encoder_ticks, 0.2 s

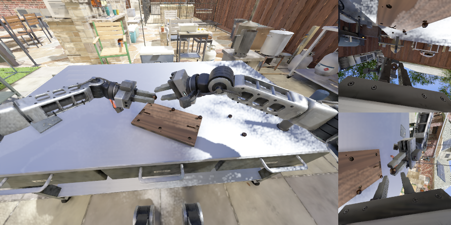R joints 66 42 -68 115 -111 40 85, 473 12 192, 40 79 -46, 1 50 86, 33. L joints 70 44 -81 84 -21 57 84, 475 49 171, -11 -98 -17, 99 -13 7, 19. Torso joints 326. Base. Head -2 45. Camera 121 -3 442, 71 -3 -71, -4 -100 0
2804,2526,1271,3357,788,2501,3015,33,2848,2553,1122,2998,1813,2697,3002,19,326,0,0,2048,2021,2559

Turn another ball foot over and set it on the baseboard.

2801,2522,1270,3355,781,2500,3017,33,2848,2553,1122,2998,1813,2697,3002,14,326,0,0,2048,2021,2559
